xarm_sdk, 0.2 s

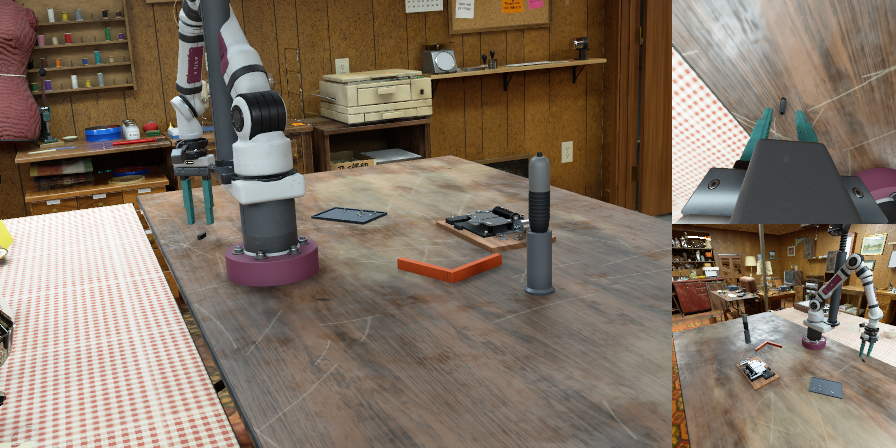R -78 320 44, 0 0 -100, 81 -58 0, 33. Camera -315 -1402 450, 29 92 -25, 95 -32 -7
arm.set_servo_cartesian([-78.4, 320.2, 44.3, -179.9, -0.2, 54.6])
arm.set_gripper_position(355)

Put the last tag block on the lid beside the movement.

arm.set_servo_cartesian([-79.2, 319.6, 41.2, -179.9, -0.2, 54.6])
arm.set_gripper_position(248)
